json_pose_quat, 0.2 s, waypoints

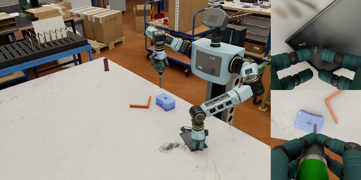R 418 -142 276, -3 0 -100, 17 -98 -1, 0, tips 20 -5 125, 19 6 126, -19 10 128, -19 -15 130. L 547 293 2, -6 11 -99, -87 -49 0, 7, tips 19 12 109, 19 -12 109, -19 -12 109, -19 11 109. Base. Camera 1352 833 929, -52 -69 -51, -78 63 -6
{"right": {"position": [0.418, -0.142, 0.276], "rotation": [0.002, -0.996, -0.088, 0.013], "gripper": 0.000, "thumb": [0.020, -0.005, 0.125], "index": [0.019, 0.006, 0.126], "middle": [-0.019, 0.010, 0.128], "ring": [-0.019, -0.015, 0.130]}, "left": {"position": [0.547, 0.293, 0.002], "rotation": [0.030, -0.862, 0.503, 0.053], "gripper": 0.007, "thumb": [0.019, 0.012, 0.109], "index": [0.019, -0.012, 0.109], "middle": [-0.019, -0.012, 0.109], "ring": [-0.019, 0.011, 0.109]}, "base": [0.000, 0.000, 0.000]}

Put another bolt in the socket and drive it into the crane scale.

{"right": {"position": [0.417, -0.142, 0.277], "thumb": [0.018, 0.010, 0.117], "index": [0.019, -0.022, 0.107], "middle": [-0.019, -0.022, 0.105], "ring": [-0.019, 0.022, 0.104]}, "left": {"position": [0.548, 0.292, 0.002], "rotation": [0.029, -0.869, 0.492, 0.049], "thumb": [0.019, 0.012, 0.110], "middle": [-0.019, -0.012, 0.110], "ring": [-0.019, 0.012, 0.109]}}
